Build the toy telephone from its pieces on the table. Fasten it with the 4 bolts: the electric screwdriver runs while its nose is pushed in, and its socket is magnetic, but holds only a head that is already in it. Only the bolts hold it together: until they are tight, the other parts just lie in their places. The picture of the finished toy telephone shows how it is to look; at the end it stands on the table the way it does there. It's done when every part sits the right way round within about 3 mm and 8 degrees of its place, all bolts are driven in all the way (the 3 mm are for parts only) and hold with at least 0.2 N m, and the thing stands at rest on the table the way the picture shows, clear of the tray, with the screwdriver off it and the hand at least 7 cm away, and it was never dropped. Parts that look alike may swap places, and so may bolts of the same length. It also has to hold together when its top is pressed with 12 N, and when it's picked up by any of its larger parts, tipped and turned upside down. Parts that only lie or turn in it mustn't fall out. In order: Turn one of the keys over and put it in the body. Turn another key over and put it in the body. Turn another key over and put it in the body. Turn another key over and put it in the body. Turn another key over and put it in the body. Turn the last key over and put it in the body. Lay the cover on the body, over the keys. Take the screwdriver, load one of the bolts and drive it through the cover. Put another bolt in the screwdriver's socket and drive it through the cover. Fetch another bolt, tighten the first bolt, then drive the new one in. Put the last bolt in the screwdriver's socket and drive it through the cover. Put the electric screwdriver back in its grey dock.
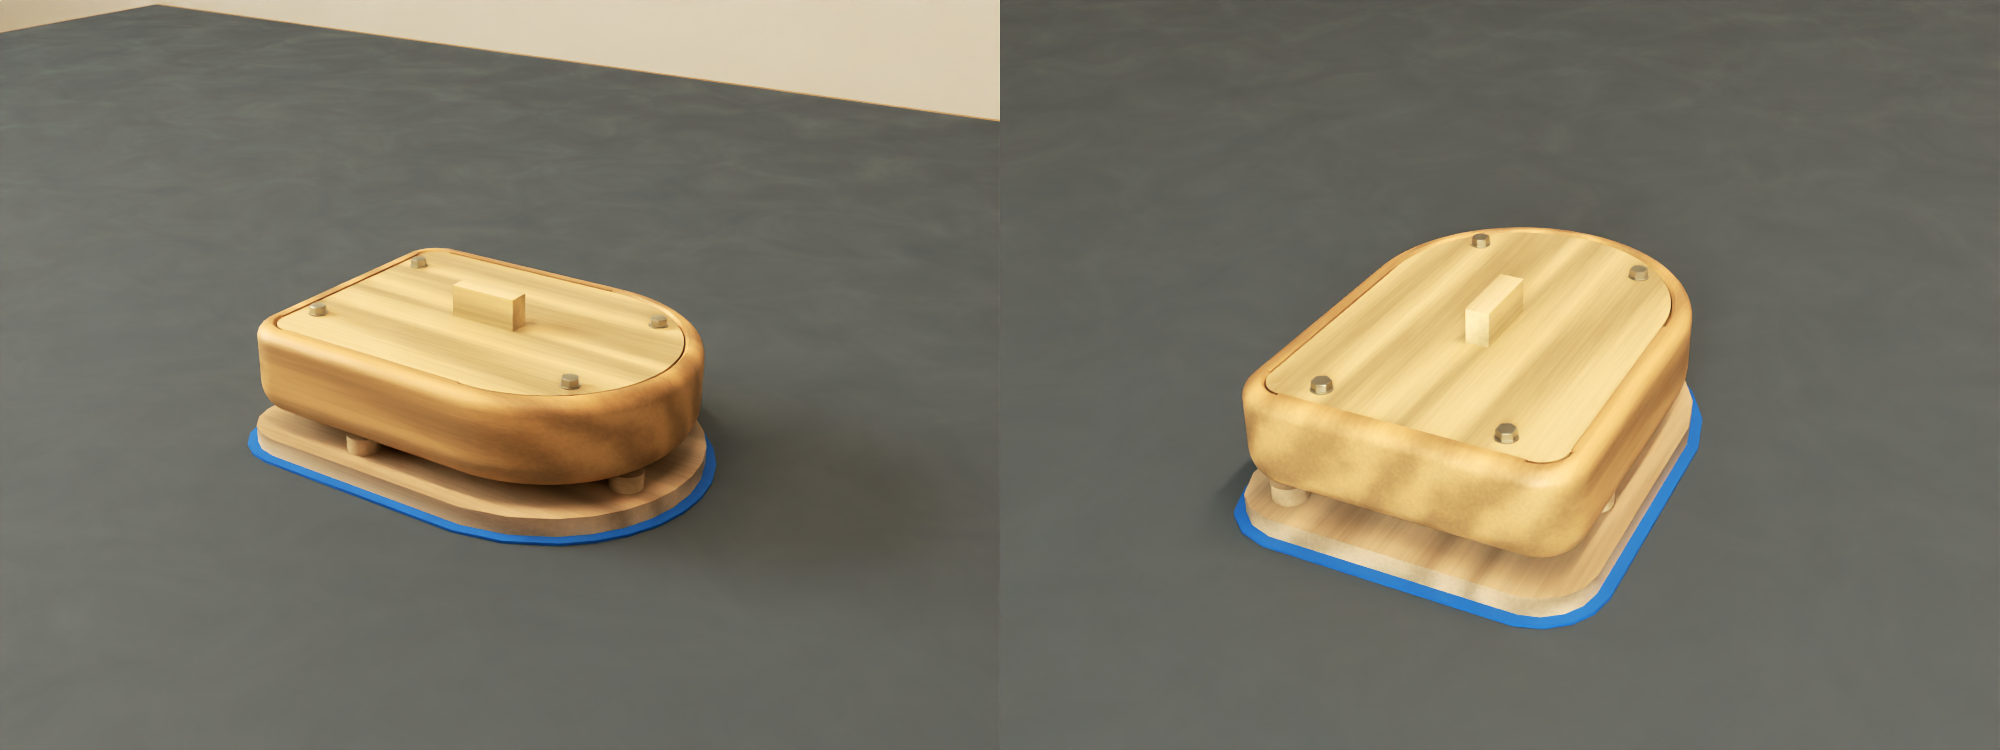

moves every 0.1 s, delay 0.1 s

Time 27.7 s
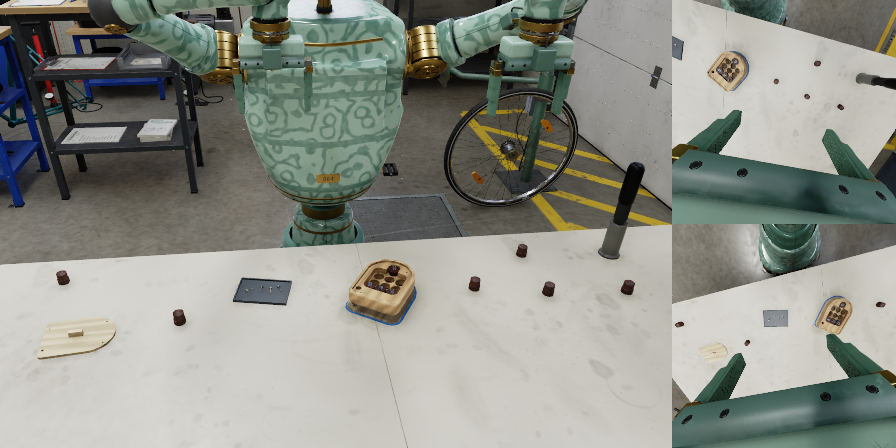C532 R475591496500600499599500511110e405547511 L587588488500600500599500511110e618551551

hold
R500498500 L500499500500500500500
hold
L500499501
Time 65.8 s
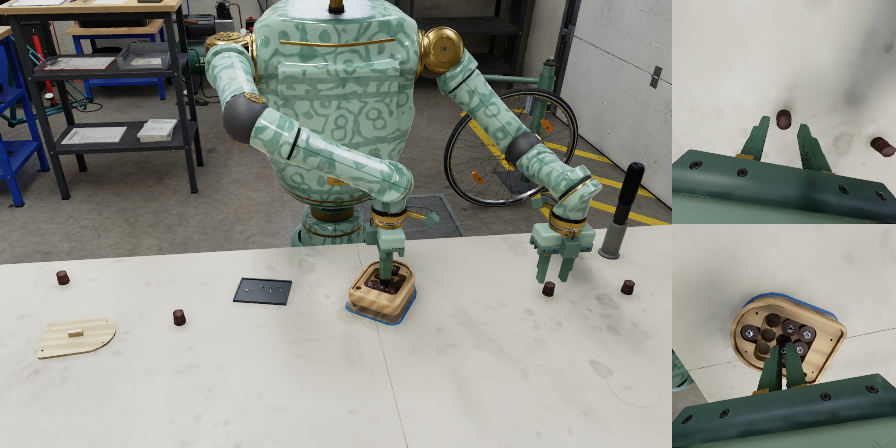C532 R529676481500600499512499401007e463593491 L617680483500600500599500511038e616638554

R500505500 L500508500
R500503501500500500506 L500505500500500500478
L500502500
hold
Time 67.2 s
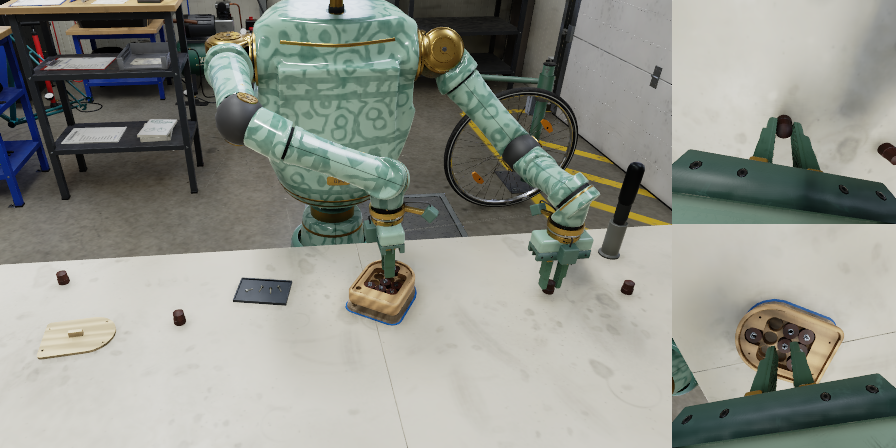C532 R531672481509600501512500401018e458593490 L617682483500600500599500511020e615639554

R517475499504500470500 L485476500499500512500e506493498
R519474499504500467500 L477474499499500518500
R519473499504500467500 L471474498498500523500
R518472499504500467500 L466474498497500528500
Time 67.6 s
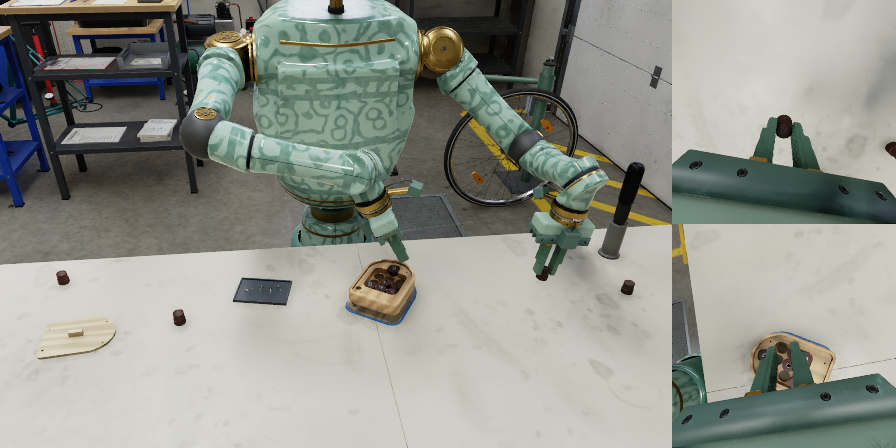C532 R538661481550586506512500401018e440601489 L610672482483599498598517511020e618635554

R518471499504500466500 L462474498497500531500e498502501
R517470499504500466500 L461474498497500531500
R516470498503500466500 L461473499497500531500
R515472498503500467500 L462472500497500531500e491512503
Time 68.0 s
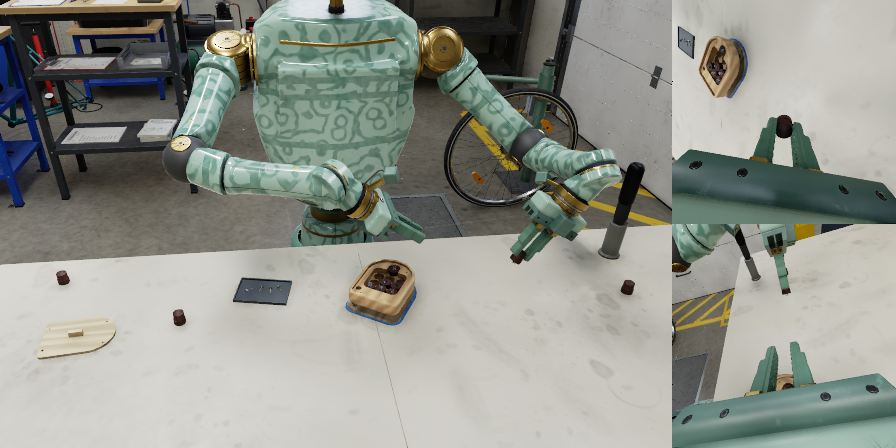C532 R546648480585552510512500401018e430617495 L594661481443582494582557509020e618635554

R512475498503501470500 L464471500496500531500
R509478498503501475500 L464470500496500531500
R506484499502501482500 L465470500497500531500
R504491500502500489500 L468471500497500530500e476520501
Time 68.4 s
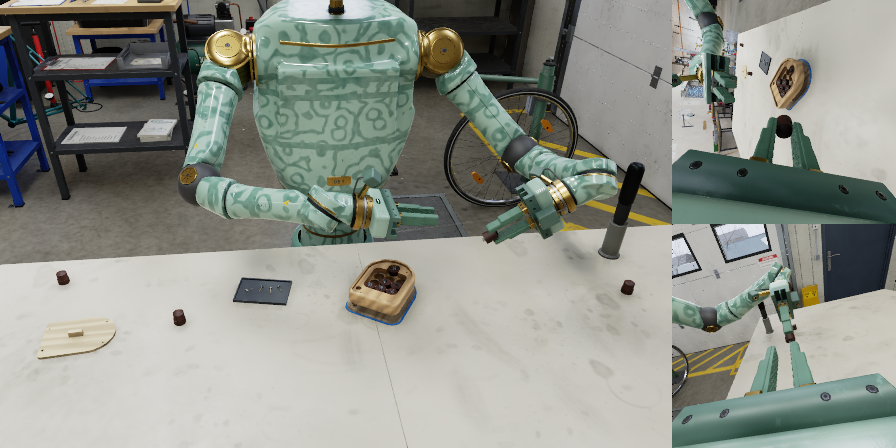C532 R552636479599510511511499401018e433636506 L578648481413547490547588505020e613641555

R502496500501500495500 L472474499497500527500
L477479499498500523500
L484485500499500516500
L491490500499499510500
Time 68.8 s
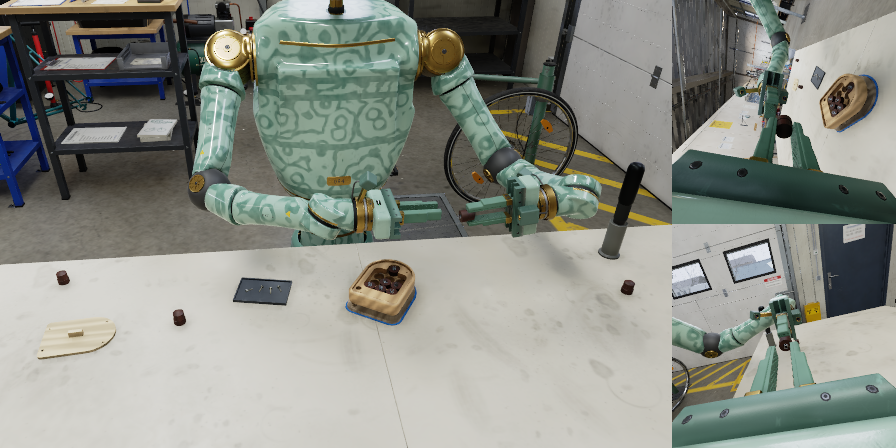C532 R553634479599501511511500401018e436640509 L566637481401509489509600501020e604648555

L496495500
R500500501 L498499501
hold
hold
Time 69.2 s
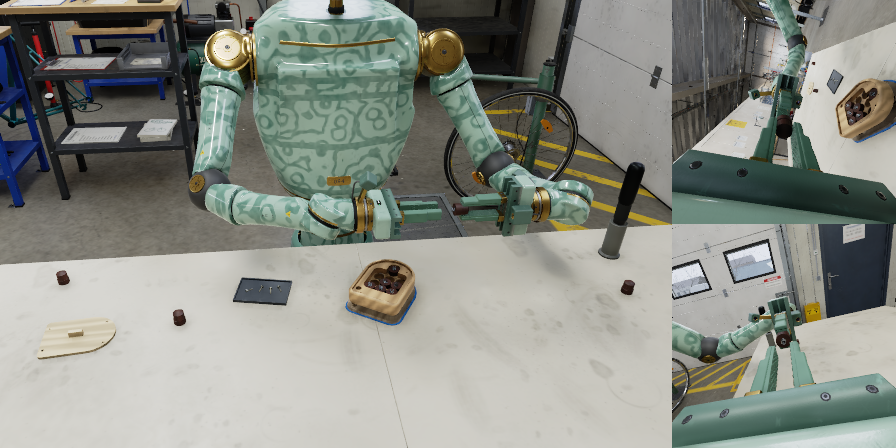C532 R553634479599500511511500401018e436640509 L563634481401500488500600500020e601650555

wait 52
R501499501
R504499502
R508500502
R512501502
R513501503
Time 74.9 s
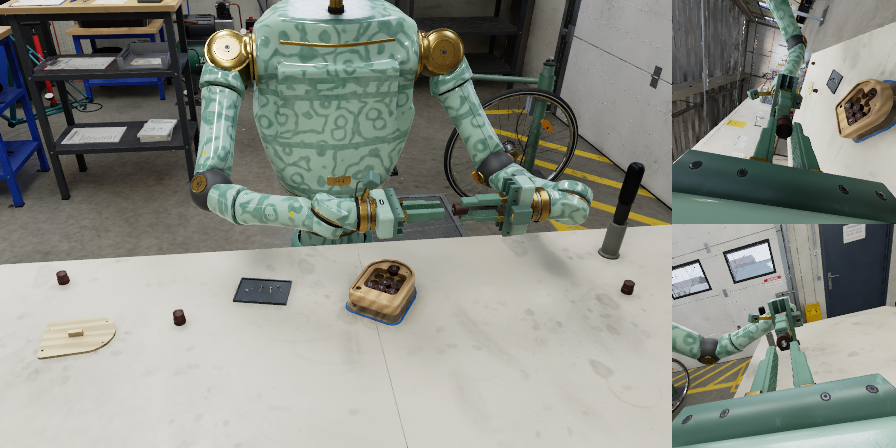C532 R555634479599500511511500401018e438640509 L563634481401500488500600500020e601650556

R511500503
R508499501
R505499501500500500488
hold
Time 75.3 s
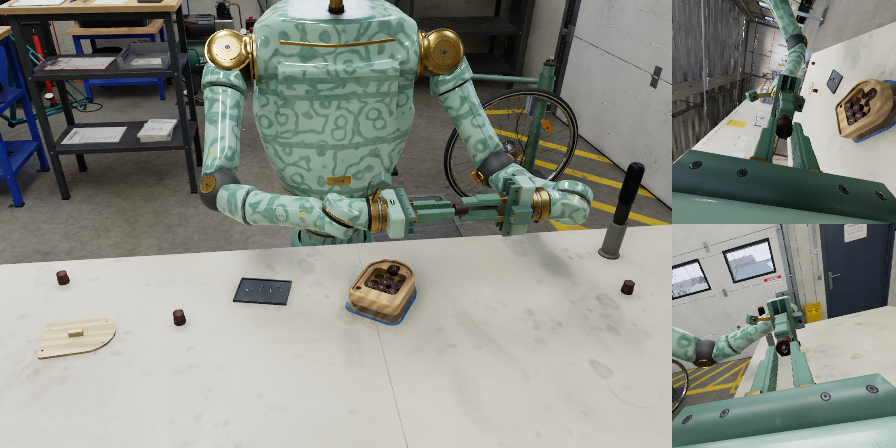C532 R560635480599500511511500401018e442640509 L563634481401500488500600500020e601650556

R500499500 L500499501500500500504
hold
hold
R500500500500500500497
L499500500500501500514
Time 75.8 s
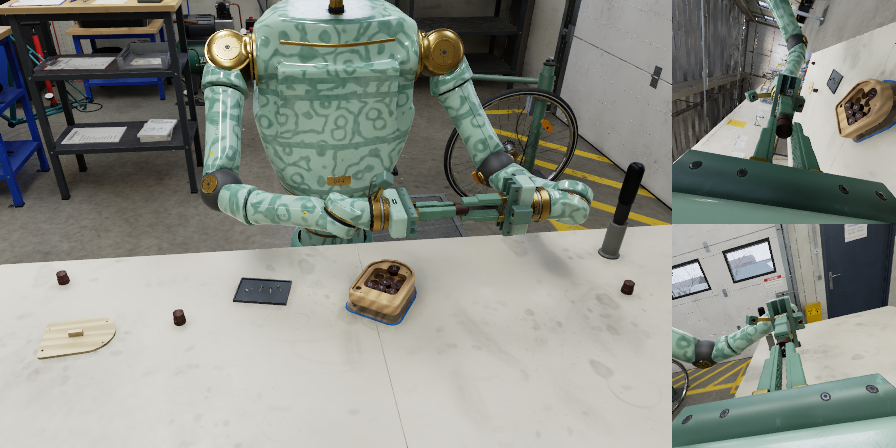C532 R560634480599501511511500401007e442640509 L563634481401500488500600500020e601650556

L499500500500501500512
hold
L502500501
L506500501499500500506
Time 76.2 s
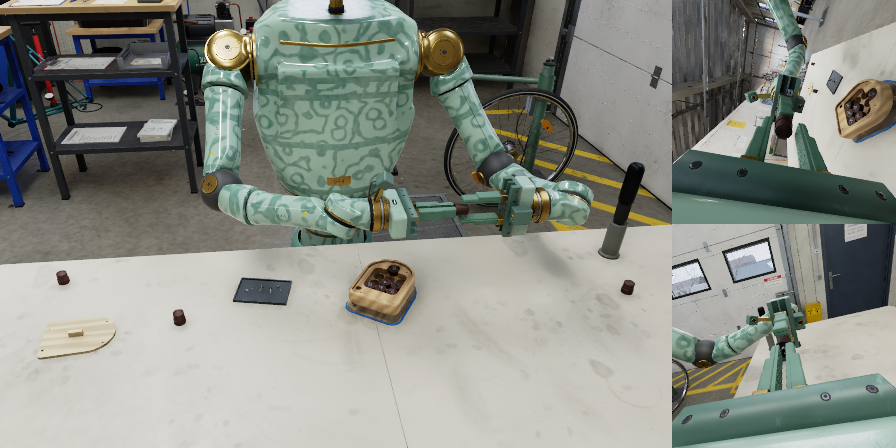C532 R560635480599501511511500401007e442640509 L563634480401500489500600500032e601650555

R499501501499500502500 L514502501500500498500
R496503501499500506500 L522504502501500494500e513491500
R492508502499500512500 L531508502501500489500
R487512503498500519500 L538512502501500484500
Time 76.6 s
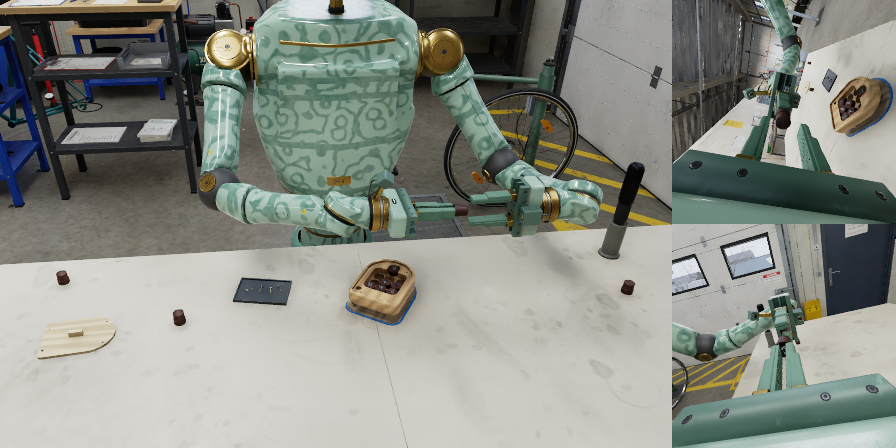C532 R559635480599505511511500401007e441638507 L569636481401504489504600500038e605648555

R482517503497500525500 L543516503502500480500
R478520503497499529500 L545519503503500477500
R476521504497499532500 L547520503503500475500e521476497
R474522504496500533500 L548519502503500475500
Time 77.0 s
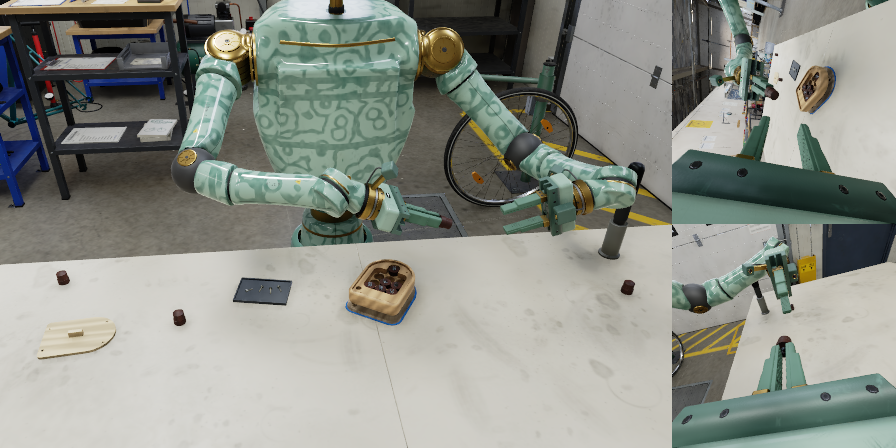C532 R552643482591539511512500401007e432620496 L588643482406533489533594503038e617637555

R472522503496500534500 L548520501503500475500
R472521504497500534500 L549520501503500474500
R472520504497500533500 L550520502502500474500e506487494
R471519505496500533500 L550520503502500474500
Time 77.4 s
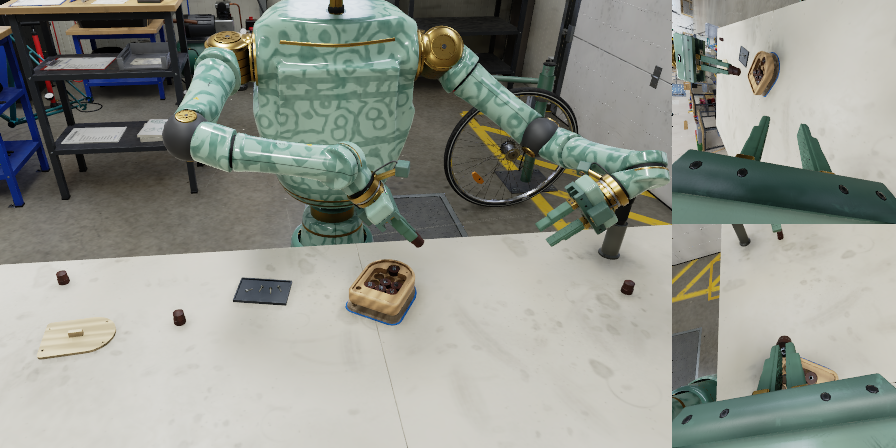C532 R540653483561579507511500401007e436599489 L610652482425566492565575507038e624627553

R472518504496499532500 L550519502503500474500e505489495
R474518503497499530500 L551518501503500474500
R479517503498500525500 L552517502503500474500
R485516503499500518500 L551516503502500474500
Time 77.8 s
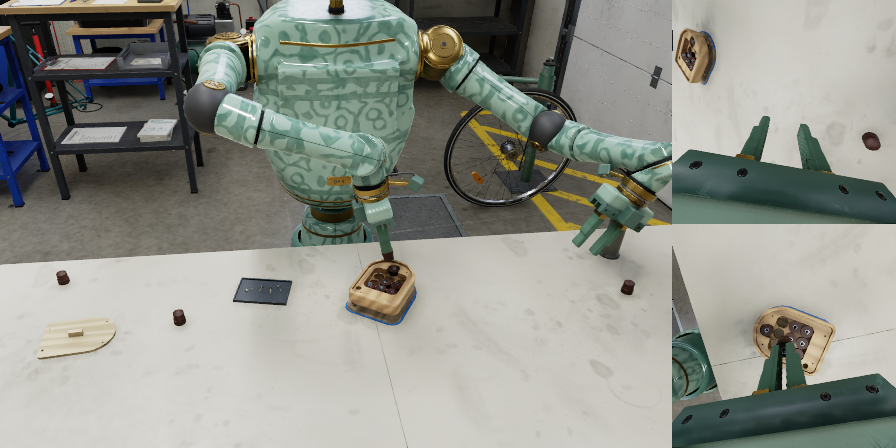C532 R528661484519598501512499401007e448585488 L633660484455589495589545510038e626622550

R492514503499500511500 L547514503502500476500
R497511503500500505500 L541512502502500479500
R499506502500500502500 L531510501501500483500
L521507500500500488500
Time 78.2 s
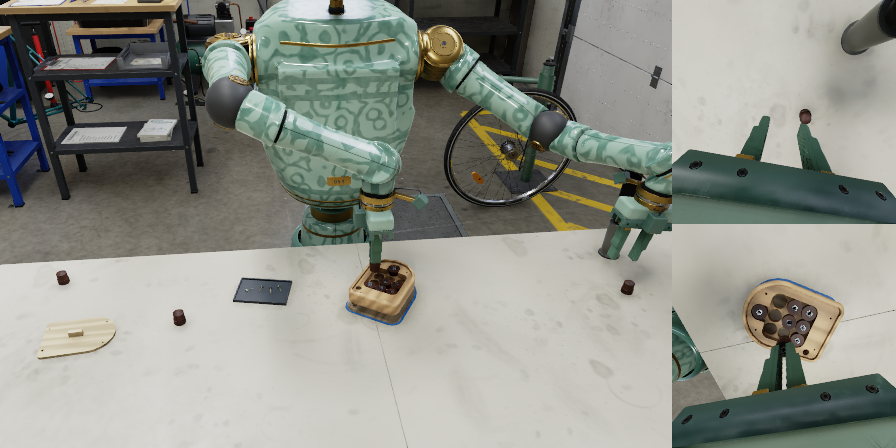C532 R523668484501600500511500401007e456585489 L654667485488599500599512511038e625622548

R500500501 L511503499500500493500
L503501499
hold
hold
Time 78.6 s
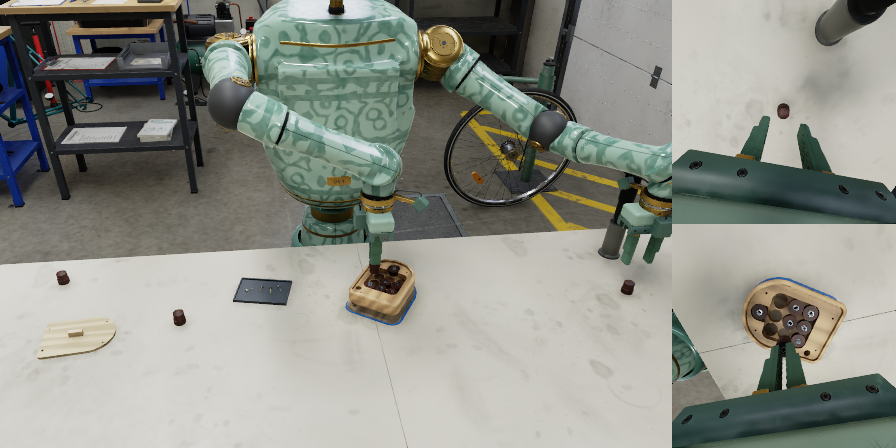C532 R523668484500600499511499401007e457585489 L660669485500600500599500511038e625622547

hold
hold
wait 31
R500501501 L500502500
R499504500 L500506500
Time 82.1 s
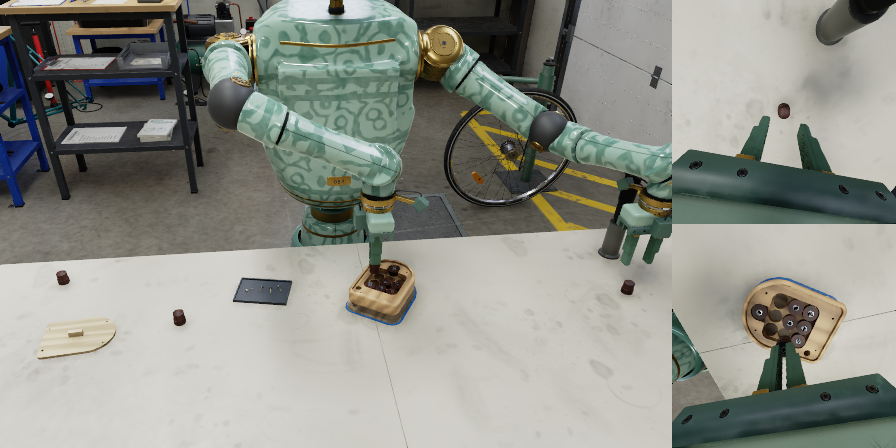C532 R523668484500600499511499401007e457585489 L660669485500600500599500511038e625622548

R499508500 L500511500
R499512500 L500517499
R500513500 L500520499
R501512500 L500519499
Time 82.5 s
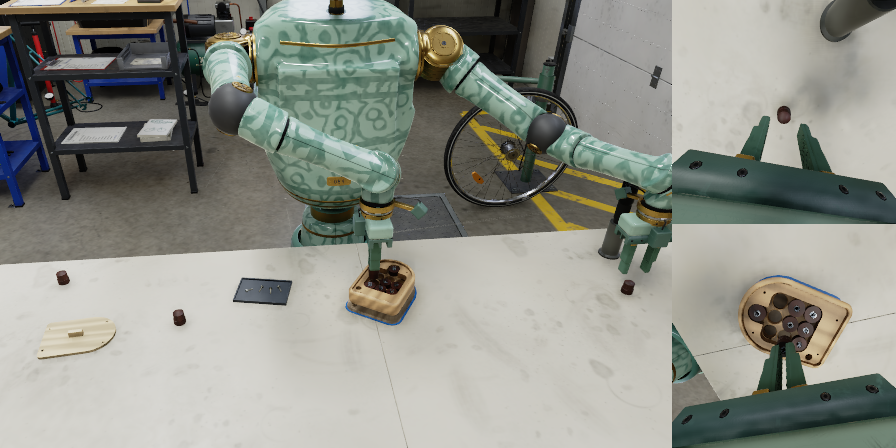C532 R523673484500600500512500401007e457587489 L660675485500600500599500511038e624623547

R501510501 L500517500
R500509501 L500514500
R500507501 L500511500
R500505501 L500507500
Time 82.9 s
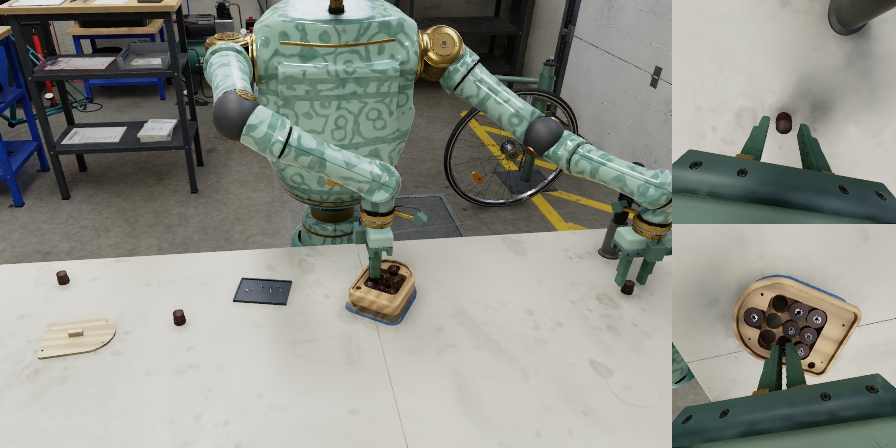C532 R523677484500600500511500401007e458591489 L660683484500600500599500511038e622625545

R500502500500500500506 L500504500500500500478
hold
R499500501
L500499501500500499493
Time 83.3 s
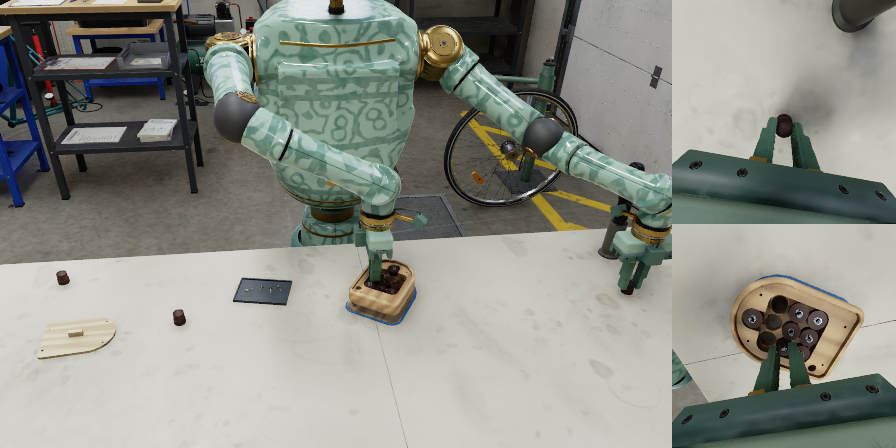C532 R523678484500600500511500401013e459592489 L660684484499600500599501511020e621625545

hold
hold
R500498500 L500500500500500500504
R501494500
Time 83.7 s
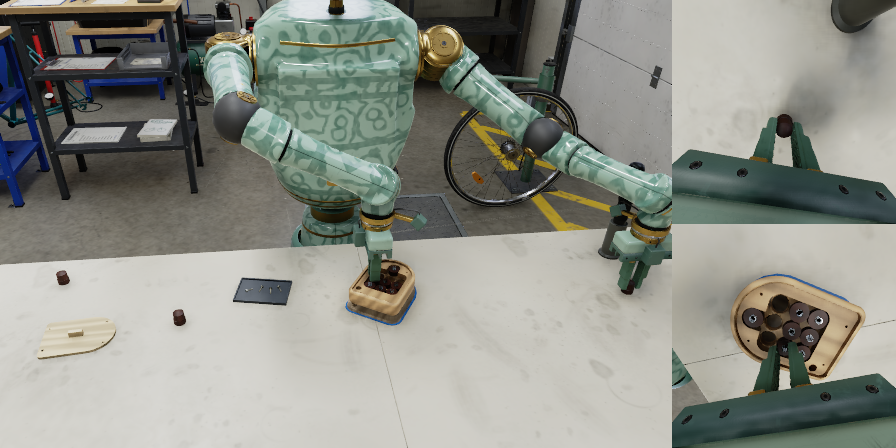C532 R523678484500600500511500401013e458592489 L660684484500600500599500511020e621625545

R502489499500500497505 L500497500
R505483499501500493500 L500494500
R509479499502500487500 L498489500500500501500
R515477500502500480500 L494483500499500503500
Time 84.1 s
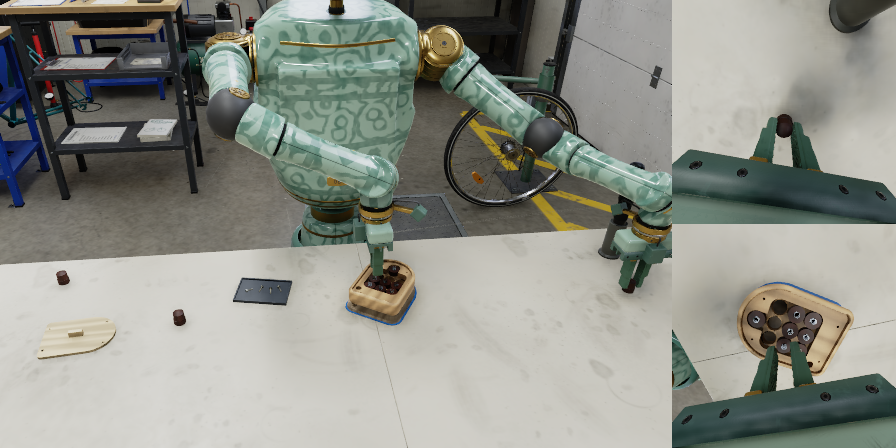C532 R525673484507600501512500401018e456590489 L660683484500600500599500511020e621625545

R519475499503500474500 L486478500499500506500
R522474498504500470500 L476477500499500510500
R524473497504500467500 L466477499499500515500
R524472497503500466500 L456478499498500520500
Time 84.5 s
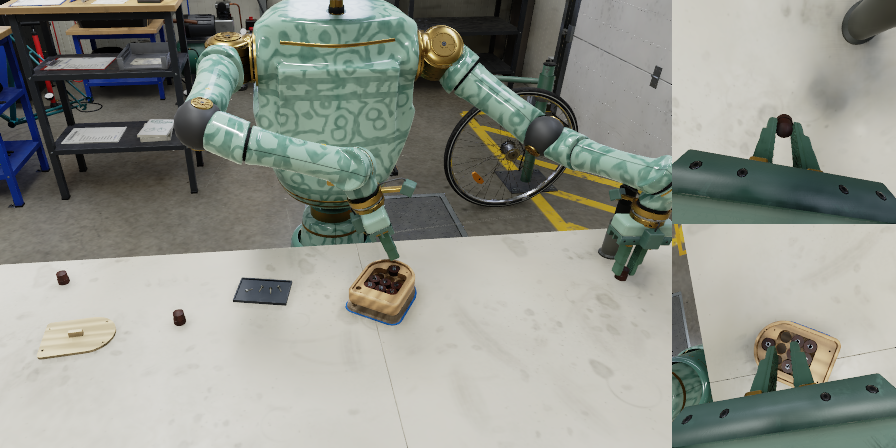C532 R534662483546588505511500401018e441595488 L652673484489599498599511511020e623625547

R522471497504500466500 L451479500498500523500
R521471496504500466500 L450480499498500524500e499503504
R521471496504500466500 L449481498498500525500
R520470496504500466500 L447480497498500525500
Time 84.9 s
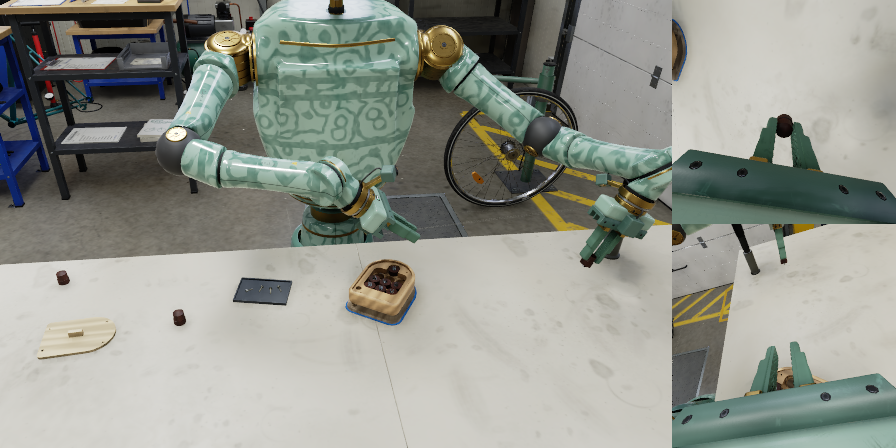C532 R544649482583555510512500401018e429610493 L631665483457590495590543510020e623626550

R518471495503500468500 L447480499497500525500
R515475495503501471500 L447478500497500525500e496511508
R511480496503501476500 L448477499498500525500
R507486498502501483500 L449477498498501524500
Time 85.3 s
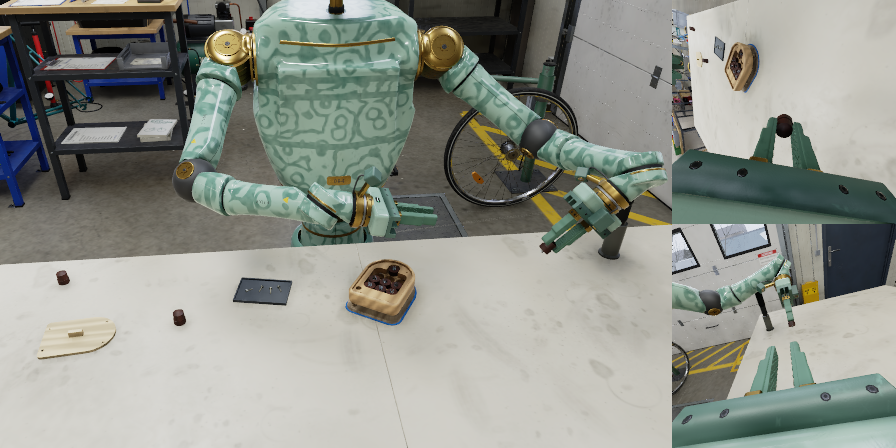C532 R551637479599513511512500401018e431631503 L608656482428569491569572508020e623629553

R504492500501501490500 L451477498497501524500
L451476499497500525500e483522504
R501499501500500499500 L451475500497499525500
L452475499497500524500
